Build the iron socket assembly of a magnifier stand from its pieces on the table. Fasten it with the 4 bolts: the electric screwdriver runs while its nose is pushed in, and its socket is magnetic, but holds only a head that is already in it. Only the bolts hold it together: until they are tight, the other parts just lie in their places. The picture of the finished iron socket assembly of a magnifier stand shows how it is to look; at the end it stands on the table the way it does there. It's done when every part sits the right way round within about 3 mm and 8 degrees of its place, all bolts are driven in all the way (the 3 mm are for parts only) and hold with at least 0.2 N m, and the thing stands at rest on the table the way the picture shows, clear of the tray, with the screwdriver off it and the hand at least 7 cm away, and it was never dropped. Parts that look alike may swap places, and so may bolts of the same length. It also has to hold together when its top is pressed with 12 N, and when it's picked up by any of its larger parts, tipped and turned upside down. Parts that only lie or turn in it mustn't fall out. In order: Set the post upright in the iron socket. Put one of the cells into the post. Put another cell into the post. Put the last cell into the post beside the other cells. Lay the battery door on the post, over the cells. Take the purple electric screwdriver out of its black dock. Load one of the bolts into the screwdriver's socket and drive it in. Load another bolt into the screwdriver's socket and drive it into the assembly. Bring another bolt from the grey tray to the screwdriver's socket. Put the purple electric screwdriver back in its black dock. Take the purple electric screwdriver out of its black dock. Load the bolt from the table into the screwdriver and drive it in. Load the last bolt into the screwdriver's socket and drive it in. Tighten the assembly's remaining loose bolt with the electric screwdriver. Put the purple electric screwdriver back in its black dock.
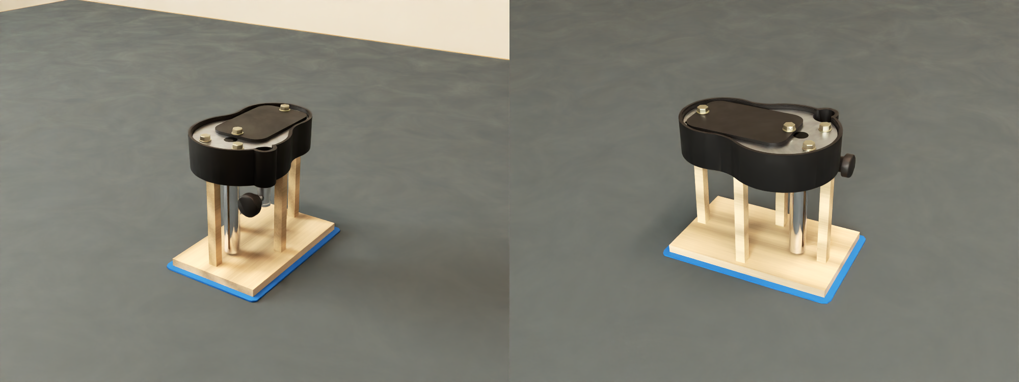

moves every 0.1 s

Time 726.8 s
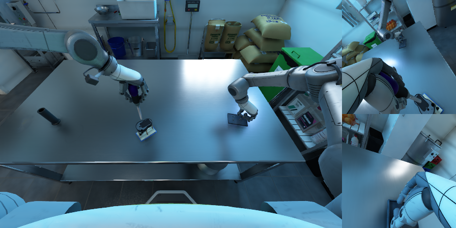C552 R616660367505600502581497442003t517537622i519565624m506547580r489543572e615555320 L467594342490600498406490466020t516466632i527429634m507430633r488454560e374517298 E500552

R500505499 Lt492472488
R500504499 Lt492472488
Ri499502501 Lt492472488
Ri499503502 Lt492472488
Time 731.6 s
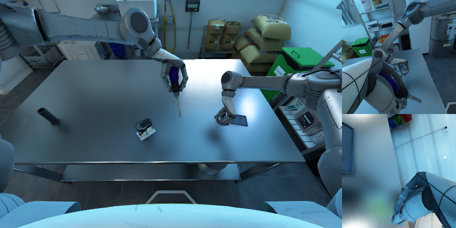C552 R564644346447581476543501410000t519545622i520557622m507548568r489547560e617561318 L507583346507593464405495469020t516466632i527429634m507430633r488454560e401525323 E500552

R461489485488509512500t500505498 Lt492472488
R461489485487508512500t500505498 Lt492472488
R461489485487508512500t500505498e490519502 Lt492472488
R460489484486508511500t500505498 Lt492472488
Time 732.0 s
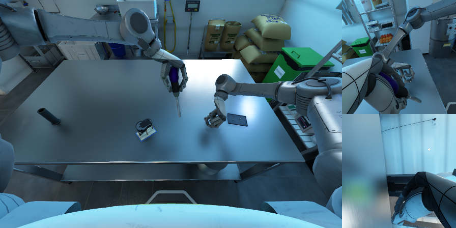C552 R547639340432566469533490406000t519545622i520557622m507548568r489547560e615568318 L507584346507593464405495469020t516466632i527429634m507430633r488454560e401525323 E500552

R460490483486507511500t500505498 Lt492472488
R462491483486507511500t500505498 Lt492472488
R462491485485506511500t500505498 Lt492472488
R462491485485506511500t500505498 Lt492472488
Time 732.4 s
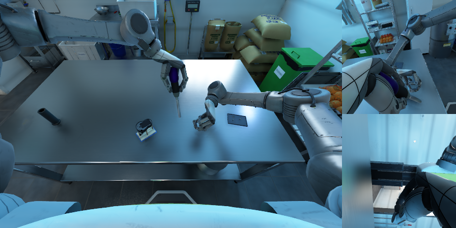C552 R530635333420548463527474407000t519545622i520557622m507548568r489547560e611577317 L507584346507593464405495469020t516466632i527429634m507430633r488454560e401525323 E500552

R462492483485505511500t500506498i501494498 Lt492472488
R466493484486504510500t500506498e486523499 Lt492472488
R473494488489504507500t500506497 Lt492472488
R483495492493503505500t501506497i501495497 Lt492472488
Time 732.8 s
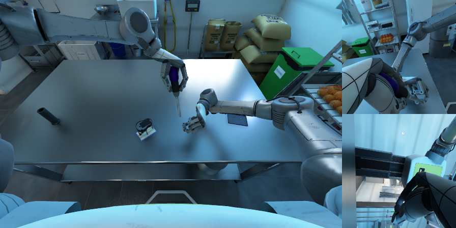C552 R517630328413531461525460412000t519545622i520556623m507548568r489547560e606586317 L507583346507593464405495469020t516466632i527429634m507430633r488454560e401525323 E500552

R492497495t501506497 Lt492472488
Rt501506497 Lt492472488
Rt501506497 Lt492472488
Rt501506497 Lt492472488
Rt501506497 Lt492472488
Rt501506497 Lt492472488
Rt501506497 Lt492472488
Rt501506497 Lt492472488
Rt501506497 Lt492472488
Rt501506497 Lt492472488
Rt501506497 Lt492472488
Rt501506497 Lt492472488
Rt501506497 Lt492472488
Rt501506497 Lt492472488
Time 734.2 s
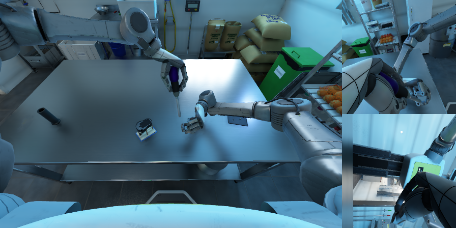C552 R516630327413529461526459412000t519545622i520556623m507548568r489547560e606587316 L507583347507593464405495469020t516466632i527429634m507430633r488454560e401525323 E500552

Rt501506497 Lt492472488
Rt501506497 Lt492472488
Lt492472488
Lt492472488
Lt492472488
Lt492472488
Lt492472488
Lt492472488
Lt492472488
Lt492472488
Rt501506498 Lt492472488
Lt492472488
Lt492472488
Lt492472488
Lt492472488
Lt492472488
Lt492472488
Lt492472488
Lt492472488
Lt492472488
Lt492472488
Lt492472488
Lt492472488
Lt492472488
Lt492472488
Lt492472488
Ri501494497 Lt492472488
Lt492472488
Lt492472488
Lt492472488
Lt492472488
Lt492472488
Lt492472488
Lt492472488
Lt492472488
Lt492472488
Lt492472488
Lt492472488
Lt492472488
Lt492472488
Lt492472488
Lt492472488
Lt492472488
Lt492472488
Lt492472488
Lt492472488
Lt492472488
Lt492472488
Lt492472488
Lt492472488
Lt492472488
Lt492472488
Lt492472488
Lt492472488
Lt492472488
Lt492472488
Lt492472488
Lt492472488
Lt492472488
Lt492472488
Lt492472488
Lt492472488
Lt492472488
Lt492472488
Lt492472488
Lt492472488
Lt493472488
Lt493472488
Lt493472489
Lt493472489
Lt493472488
Lt493472488
Lt493472488
Lt493472488
Lt493472488
Lt493472488
Lt493472489
Lt493472489
Lt493472488
Lt493472488
Lt493472488
Lt493472488
Lt493472488
Lt493472488
Lt493472489
Lt493472489
Lt493472488
Lt493472488
Lt493472488
L500500498t493472488
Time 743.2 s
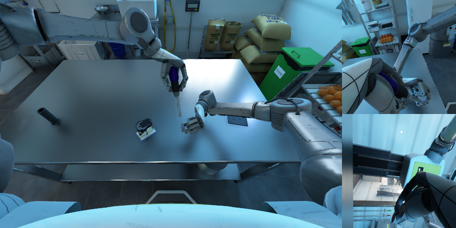C552 R516630327413529461526459412000t519545622i520557623m507548568r489547560e606587316 L507583347507593464405495469020t516466632i527429634m507430633r488454560e401525323 E500552

L500504496501501499500t493472489
L501510494501502499500t493472489
L501516492501503498500t493472488
L502518491501504498500t493472488
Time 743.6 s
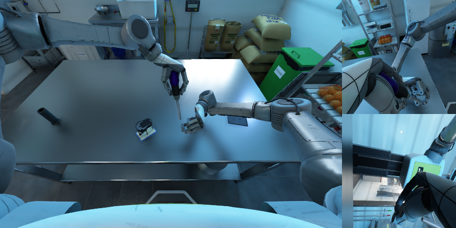C552 R516630327413529461526459412000t519545622i520557623m507548568r489547560e605587316 L507588345508593465404497472020t516466632i527429634m507430633r488454560e401528324 E500552

L502514492501504498500t493472488
R500499499 L501508494t493472489
Lt493472489
Lt493472488
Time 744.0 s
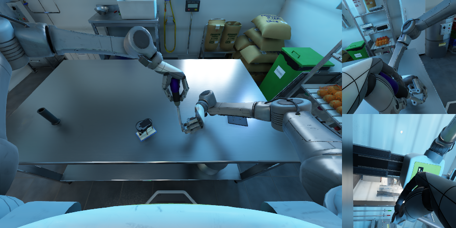C552 R516630327413529461525459412000t519545622i520557623m507548568r489547560e606587316 L508592343508593465403499475020t516466632i527429634m507430633r488454560e400531324 E500552

L500499499t493472488
Lt493472488
Lt493472489
Lt493472489
Lt493472488
Lt493472488
Lt493472488
Lt493472489
Lt493472489i496516495
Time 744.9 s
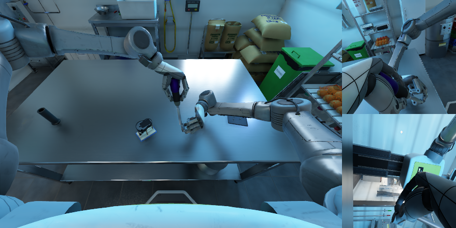C552 R516630327413529461526459412000t519545622i520557623m507548568r489547560e605587316 L508592343508593465403499475020t516466632i527429634m507430633r488454560e400531324 E500552

Lt493472488
Lt493472488
Lt493472488i497516494
Lt493472488
Lt493472488
Lt493472488
Lt493472488
Lt493472488
Lt493472488
Lt493472488
Lt493472488
Lt492472488
Lt492472488
Lt492472488
Ri501494496 Lt492472488
Lt492472488
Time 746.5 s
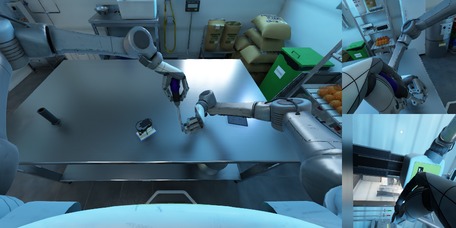C552 R516630327413529461526459412000t519545622i520557623m507548568r489547560e605587316 L508592343508593465403499475020t516467632i526429634m507430633r488454560e400531324 E500552

Lt492472488
Lt492472488
Lt492472488
Lt492472488
Lt492472488
Lt492472488
Lt492472488
Lt492472488
Lt492472488
Lt492472488
Lt492472488
Lt492472488
Lt492472488
Lt492472488
Lt492472488
Lt492472488
Lt492472488
Lt492472488
Lt492472488
Lt492472488
Lt492472488
Lt492472488
Lt492472488
Lt492472488
Lt492472488
Lt492472488
Lt492472488i498515495
Lt492472488
Rt501505498 Lt492472488
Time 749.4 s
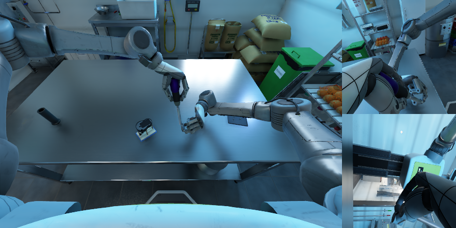C552 R516630327413529461526459412000t519546622i520557623m507548568r489547560e605587316 L508592343508593465403499475020t516467632i527429634m507430633r488454560e400531324 E500552

Lt492472488
Lt492472488
Lt492472488
Lt492472488
Lt492472488
Lt492472488
Lt492472488
Lt492472488
Lt492472488
Lt492472488
Lt492472488
Lt492472488
Lt492472488
Lt492472488
Lt492472488
Lt492472488
Lt492472488
Lt492472488
Lt492472488
Lt492472488
Lt492472488
Lt492472488
Lt492472488
Lt492472488
Lt492472488
Lt492472488
Lt492472488
Lt492472488
Lt492472488
Lt492472488
Lt492472488
Lt492472488
Lt492472488
Lt492472488
Lt492472488
Lt492472488
Lt492472488
Lt492472488
Lt492472488
Lt492472488
Lt492472488
Lt492472488
L500499499501501500500t492472488
L500501498501503499500t492472488
L501503497501504498500t492472488
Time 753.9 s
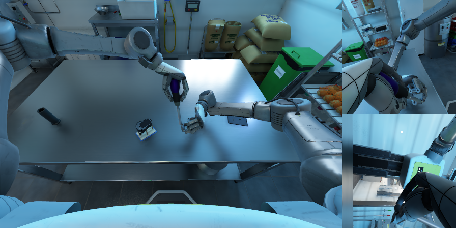C552 R516630327413529461526459412000t519545622i520557623m507548568r489547560e605587316 L508593342508594466403500478020t516466632i527429634m507430633r488454560e400532325 E500552

L501506496501505497500t492472488
L502507495501506497500t492472488
L502506495501505498500t492472488
L501504496501503499500t492472488
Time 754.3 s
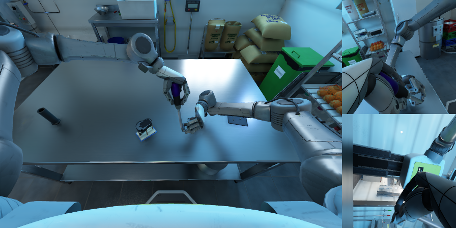C552 R516630327413529461525459412000t519545622i520557623m507548568r489547560e606587316 L509596341509594466401504485020t516466632i527429634m507430633r488454560e401537325 E500552

L501503497501502499500t492472488
L500503498t492472488
L500501498t492472488
L500500498t492472488
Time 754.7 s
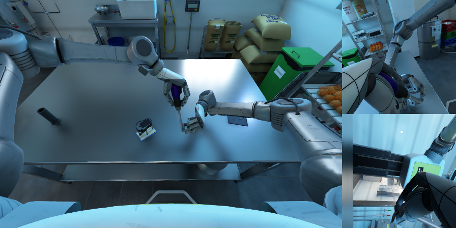C552 R516630327413529461525459412000t519545622i520557623m507548568r489547560e606587316 L509598341509594467401505486020t516466632i527429634m507430633r488454560e401539325 E500552

L501500498t492472488
L501500498500502500500t492472488
L500499499501504499500t492472488
L500499499501506497500t492472488
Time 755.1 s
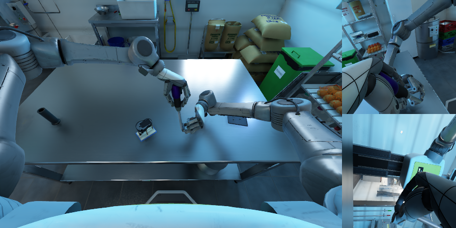C552 R516630327413529461526459412000t519546622i520557623m507548568r489547560e605587316 L510598340509594467401506490020t516466632i527429634m507430633r488454560e401540326 E500552

L499498498501507497500t492472488
L499498498501503499500t492472488
L500498499499494502500t492472488
L501499500498488504500t492472488
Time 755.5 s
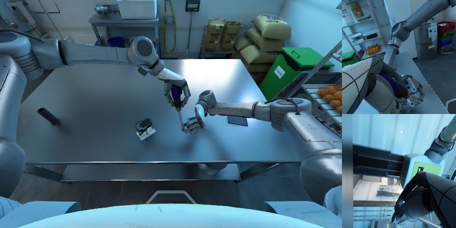C552 R516630327413529461526459412000t519546622i520557623m507548568r489547560e606587316 L510598340509594467401506489020t516466632i527429634m507430633r488454560e401541326 E500552

L499499499498487505500t492472488
L499498498498487506500t492472488
Rt500505498 L500498498498486506500t492472488
Rt500505498 L500498499499491503500t492472488
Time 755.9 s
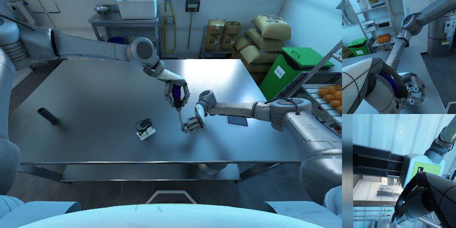C552 R516630327413529461526459412000t519546622i520557623m507548568r489547560e606587316 L510598340508593465404498471020t516467632i527429634m507431633r488454560e402532325 E500552

Rt500505498 L499498499501502499500t492472488
Rt500505498 L499499499502511496500t492472488
Rt500505498 L500499499502514494500t492472488
Rt500505498 L500499499503514494500t492472488
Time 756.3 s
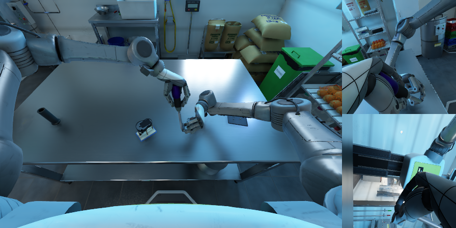C552 R516630327413529461525459412000t519546622i520557623m507548568r489547560e606587316 L510598340509594466401504484020t516467632i527429634m507431633r488454560e401537325 E500552

Rt500505498 L500499499503514495500t492472488
Rt500505498 L500499499502514495500t492472488
Rt500505498 L500499498502513495500t492472488
Rt500505498 L500498498502508497500t492472488
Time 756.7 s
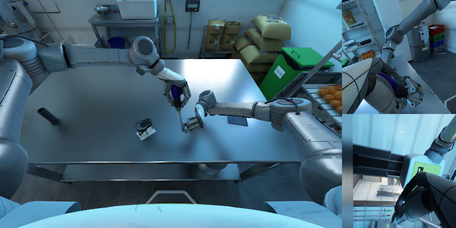C552 R516630327413529461526459412000t519546622i520557623m507548568r489547560e605587316 L510598340509594468401511504020t516466632i527429634m507431633r488454560e402544326 E500552

Rt500505498 L500499499500498501500t492472488
Rt500505498 L500499499498490504500t492472488
Rt500505498 L499499498497486505500t492472488
Rt500505498 L499499498498488504500t492472488
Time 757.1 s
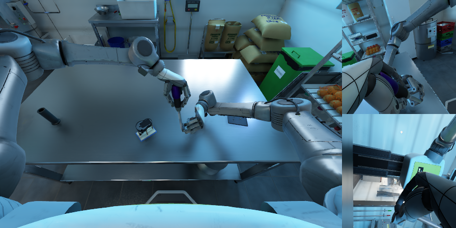C552 R516630327413529461526459412000t519546622i520557623m507548568r489547560e605587316 L510599340509594467401506489020t516467632i527429634m507431633r488454560e401541326 E500552

Rt500505498 Lt492472488
Rt500505498 L500499499500499501500t492472488
Rt500505498 Lt492472488
Rt500505498 Lt492472488
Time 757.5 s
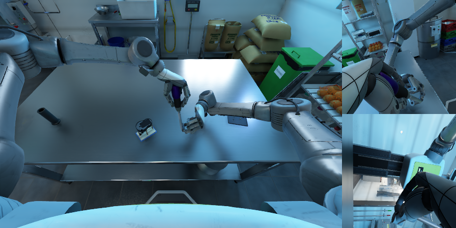C552 R516630327413529461526459412000t519545622i520557623m507548568r489547560e605587316 L510599340508594466401504487020t516467632i527429634m507431633r488454560e401539326 E500552

Rt500505498 Lt492472488
Rt500505498 Lt492472488
Rt500504499 Lt492472488
Rt500503499i501495497 Lt492472488
R500500499t500502499i501496498 Lt492472488
R500501498i501497498m500500501r500499501 Lt492472488
R500502497t500501500m500499502r500499502 Lt492472488
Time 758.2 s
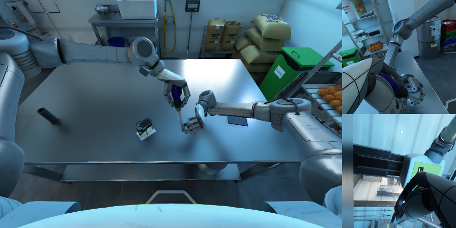C552 R516631327413529461525459412000t519545622i520557623m507548568r489546560e605588316 L510599340508594467401504487020t516467632i527429634m507431633r488454560e401539326 E500552

R500502497i500498499m500499503r500499503 Lt492472488
R500502498m500499503 Lt492472488
Rm500500503r500499502 Lt492472488
Rt500502499r500499502 Lt492472488
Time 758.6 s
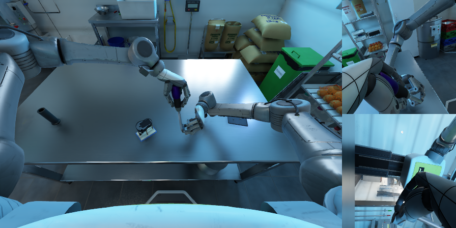C552 R516632327413529461525459412000t519545622i520556623m507547571r489545563e605588316 L510599340508594467401504487020t516467632i527429634m507431633r488454560e401539326 E500552

Rm500500502 Lt492472488
Lt492472488
Rr500500501 Lt492472488
Rm500500501 Lt492472488
Lt492472488
Lt492472488
Lt492472488
Rm500500501 Lt492472488
Lt492472488
Lt492472488
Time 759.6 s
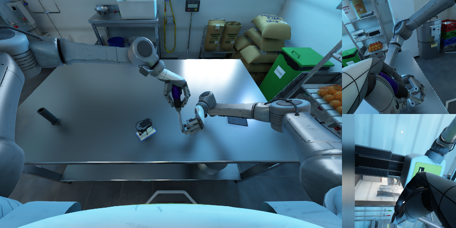C552 R516632327413529461526459412000t519545622i520556623m507547574r489545566e605588316 L510599340508594467401504487020t516467632i527429634m507431633r488454560e401539326 E500552

Lt492472488
Lt492472488
Lt492472488
Lt492472488
Lt492472488
Lt492472488
Lt492472488
Lt492472488
Lt492472488
Lt492472488
Lt492472488
Lt492472488
Lt492472488
Lt492472488
Lt492472488
Lt492472488
Lt492472488
Lt492472488
Lt492472488
Lt492472488
Lt492472488
Lt493472488
Ri500499500 Lt493472488
Lt493472488
Lt493472488i496515494
Ri500498499 Lt493472488
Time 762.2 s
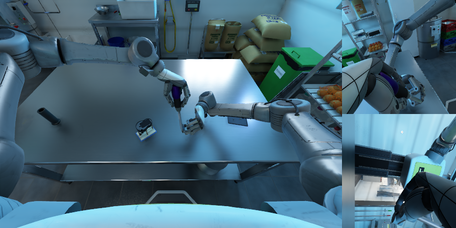C552 R516632327413529461526459412000t519545622i520557623m507547574r489545566e605588316 L510599340508594467401504487020t516467632i527429634m507431633r488454560e401539326 E500552

Lt493472488
Lt492472488i497516494
Lt492472488
Lt492472488
Lt492472488
Lt492472488
Lt492472488
Lt492472488
Lt492472488
Lt492472488
Lt492472488
Lt492472488
Lt492472488
Lt492472488
Lt492472488
Lt492472488
Rt500505498i501495498 Lt492472488
Rt500507498i501493497m500501498r500501498 Lt492472488
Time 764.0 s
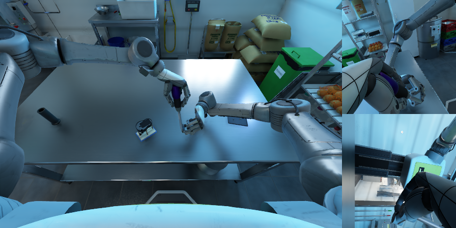C552 R516632327413529461526459412000t519545622i520557623m507547574r489545566e605588316 L510599340508594467401504487020t516467632i526429634m507431633r488454560e401539326 E500552

Rt500507497m500500497r500501497 Lt492472488
Rt500507497m500500497 Lt492472488i498516495
Rt500507497m500500497r500501497 Lt492472488
Rt500507497m500501497 Lt492472488
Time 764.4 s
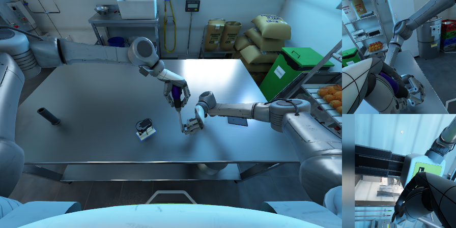C552 R516632327413529461526459412000t519545623i520556623m507547571r489546562e605588316 L510599340508594467401504487020t516467632i527429634m507431633r488454560e401539326 E500552

Rt500507497 Lt492472488i497515495
Rt500507497m500501498r500500499 L500498499t492472488
Rt500507497 L499496500t492472488
Rt500507497 L499493501t492472488
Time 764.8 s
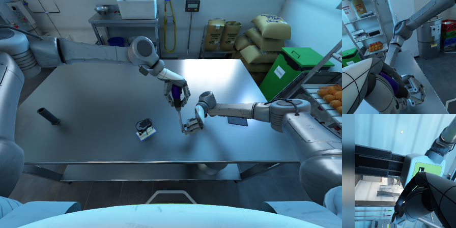C552 R516632327413529461526459412000t519545623i520556623m507548568r489546561e605588316 L509598341508594467401504487020t516467632i527429634m507431633r488454560e401539326 E500552

Rt500507497 L498490502t492472488
Rt500507497 L498487503t492472488
Rt500507497 L498488502t492472488
Rt500507497 L498490502t492472488
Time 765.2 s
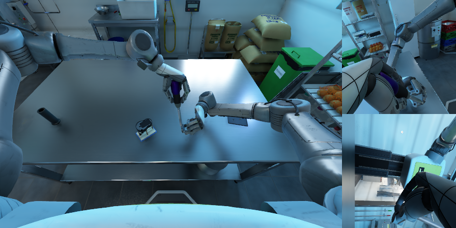C552 R516632327413529461526459412000t519545623i520556623m507548568r489546560e605588316 L509594342508594467401504487020t516467632i527429634m507431633r488454560e401537325 E500552

Rt500507497 Lt492472488
Rt500507497 L499497500t492472488
Rt500507497 Lt492472488
Rt500507497 Lt492472488
Rt500507497 Lt492472488
Rt500507497 Lt492472488
Rt500507497 Lt492472488
Rt500507497 Lt492472488
Rt500507497i501493496 Lt492472488
Rt500507497 Lt492472488
Rt500507497 Lt492472488
Rt500507497 Lt492472488
Rt500507497 Lt492472488
Rt500507497 Lt492472488
Rt500507497 Lt492472488
Rt500507497 Lt492472488
Rt500507497 Lt492472488
Rt500507497 Lt492472488
Rt500507497 Lt492472488
Rt500507497 Lt492472488
Rt500507497 Lt492472488
Rt500507497 Lt492472488
Rt500507497 Lt492472488
Rt500507497 Lt492472488
Rt500507497 Lt492472488
Rt500507497 Lt492472488
Rt500507497 Lt492472488
Rt500507497 Lt492472488
Rt500507497 Lt492472488
Rt500507497 Lt492472488
Rt500507497 Lt492472488
Rt500507497 Lt492472488
Rt500507497 Lt492472488
Rt500507497 Lt492472488
Rt500507497 Lt492472488
Rt500507497 Lt492472488
Rt500507497 Lt492472488
Rt500507497 Lt492472488
Rt500507497 Lt492472488
Rt500507497 Lt492472488
Rt500507497 Lt492472488
Rt500507497 Lt492472488
Rt500507497 Lt492472488
Rt500507497 Lt492472488
Rt500507497 Lt492472488
Rt500507497 Lt492472488
Rt500507497 Lt492472488
Rt500507497 Lt492472488
Rt500507497 Lt492472488
Rt500507497 Lt492472488
Rt500507497 Lt492472488
Rt500507497 Lt492472488
Rt500507497 Lt492472488
Rt500507497 Lt492472488
Rt500507497 Lt492472488
Rt500507497 Lt492472488
Rt500507497 Lt492472488
Rt500507497 Lt492472488
Rt500507497 Lt492472488
Rt500507497 Lt492472488
Rt500507497 Lt492472488
Rt500507497 Lt492472488
Rt500507497 Lt492472488
Rt500507497 Lt492472488
Rt500507497 Lt492472488
Rt500507497 Lt492472488
Rt500507497 Lt492472488
Rt500507497 Lt492472488
Rt500507497 Lt492472488
Rt500507497 Lt492472488
Rt500507497 Lt492472488
Rt499507497 Lt492472488
Rt499507497 Lt492472488
Rt499507497 Lt492472488
Rt499507497 Lt492472488
Rt499507497 Lt492472488
Rt499507497 Lt492472488
Rt499507497 Lt492472488
Rt499507497 Lt492472488
Rt499507497 Lt492472488
Rt499507497 Lt492472488
Rt499507497 Lt492472488
Rt499507497 Lt492472488
Rt499507497 Lt492472488
Rt499507497 Lt492472488
Rt499507497 Lt492472488
Rt499507497 Lt492472488
Rt499507497 Lt492472488
Rt499507497 Lt492472488
Rt499507497 Lt492472488
Rt499507497 Lt492472488
Rt499507497 Lt492472488
Rt499507497 Lt492472488
Rt499507497 Lt492472488
Rt499507497i502492495 Lt492472488
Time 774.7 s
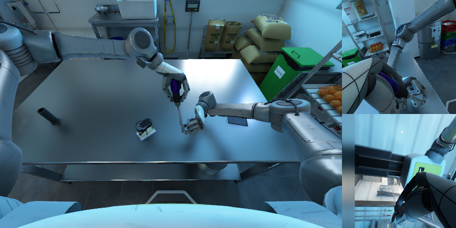C552 R516632327413529461526459412000t519545623i520556623m507548568r489546560e605588316 L509593342508594467401504487020t516467632i527429634m507431633r488454560e401536325 E500552

Rt499507497 Lt492472488
Rt499507497 Lt492472488
Rt499507497 Lt492472488
Rt499507497 Lt492472488
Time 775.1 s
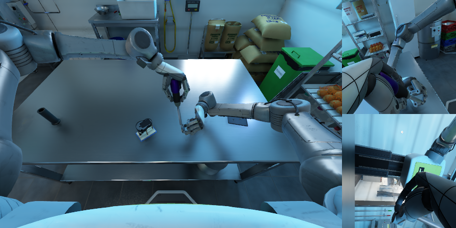C552 R516632327413529461526459412000t519545622i520556623m507548568r489546560e605588316 L509593342508594467401504487020t516467632i527429634m507431633r488454560e401536325 E500552

Rt499507497 Lt492472488
Rt499507497 Lt492472488
Rt499507497 Lt492472488
Rt499507497 Lt492472488
Rt499507497 Lt492472488
Rt500507497 Lt492472488
Rt500507497 Lt492472488
Rt500507497 Lt492472488
Rt500507497 Lt492472488
Rt500507497 Lt492472488
Rt500507497 Lt492472488
Rt500507497 Lt492472488
Rt500507497 Lt492472488
Rt500507497 Lt492472488
Rt500507497 Lt492472488
Rt500507497 Lt492472488
Rt500507497 Lt492472488
Rt500507497 Lt492472488
Rt500507497 Lt492472488
Rt500507497 Lt492472488
Rt500507497 Lt492472488
Rt500507497 Lt492472488
Rt500507497 Lt492472488
Rt500507497 Lt492472488
Rt500507497 Lt492472488
Rt500507497 Lt492472488
Rt500507497 Lt492472488
Rt500507497 Lt492472488
Rt500507497 Lt492472488
Rt500507497 Lt492472488
Rt500507497 Lt492472488
Rt501507497 Lt492472488
Rt501507497 Lt492472488
Rt501507497 Lt492472488
Rt501507497 Lt492472488
Rt501507497 Lt492472488
Rt501507497 Lt492472488
Rt501507497 Lt492472488
Rt501507497i501493496 Lt492472488
Rt501507497 Lt492472488
Rt501507497 Lt492472488
Rt501507497 Lt492472488
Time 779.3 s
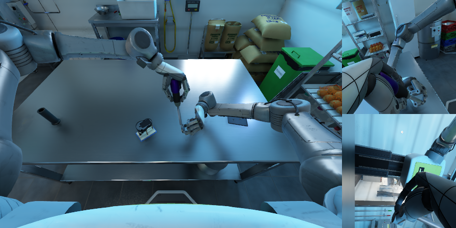C552 R516632327413529461526459412000t519545622i521556623m507548568r489546560e605588316 L509593342508594467401504487020t516467632i527429634m507431633r488454560e401536325 E500552

Rt501507497 Lt492472488
Rt501507497 Lt492472488
Rt501507497 Lt492472488
Rt501507497 Lt492472488
Lt492472488
Lt492472488
Lt492472488
Lt492472488
Lt492472488
Lt492472488
Lt492472488
Lt492472488
Lt492472488
Lt492472488
Lt492472488
Lt492472488
Lt492472488
Lt492472488
Lt492472488
Rt502507497 Lt492472488
Rt502507497 Lt492472488
Rt502507497 Lt492472488
Rt502507497 Lt492472488
Rt502507497 Lt492472488
Rt502507497 Lt492472488
Rt502507497 Lt492472488
Rt502507497 Lt492472488
Rt502507497 Lt492472488
Rt502507497 Lt492472488
Rt502507497 Lt492472488
Rt502507497 Lt492472488
Rt502507497 Lt492472488
Rt502507497 Lt492472488
Rt502507497 Lt492472488
Rt502507497 Lt492472488
Rt503507497 Lt492472488
Rt503507497 Lt492472488
Rt503507497 Lt492472488
Rt503507497 Lt492472488
Rt503507497 Lt492472488
Rt503507497 Lt492472488
Rt503507497 Lt492472488
Rt503507497 Lt492472488
Rt503507497 Lt492472488
Rt503507497 Lt492472488
Rt503507497 Lt492472488
Rt503507497 Lt492472488
Rt503507497 Lt492472488
Rt503507497 Lt492472488
Rt503507497 Lt492472488
Rt503507497 Lt492472488
Rt503507497 Lt492472488
Rt503507497 Lt492472488
Rt503507497 Lt492472488
Rt504507497 Lt492472488
Rt504507497 Lt492472488
Rt504507497 Lt492472488
Rt504507497 Lt492472488i498514495
Rt504507497 Lt492472488
Rt504507497 Lt492472488
Rt504507497 Lt492472488
Rt504507497 Lt492472488
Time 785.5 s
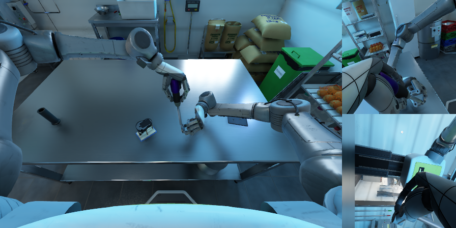C552 R516632327413529461526459412000t519545622i521556623m507548568r489546560e605588316 L509593342508594467401504487020t516466632i528429634m507431633r488454560e401536325 E500552

Rt504507497 Lt492472488
Rt504507497 Lt492472488
Rt504507497 Lt492472488
Rt504507497 Lt492472488
Rt504507497 Lt492472488
Rt504507497 Lt492472488
Rt504507497 Lt492472488
Rt504507497 Lt492472488
Rt504507497 Lt492472488
Rt504507497 Lt492472488
Rt504507497 L500499498500499500500t492472488
Rt504507497 L500501497500498501500t492472488
Rt504507497 L500504497499496501500t492472488
Rt504507497 L501506496499494502500t492472488
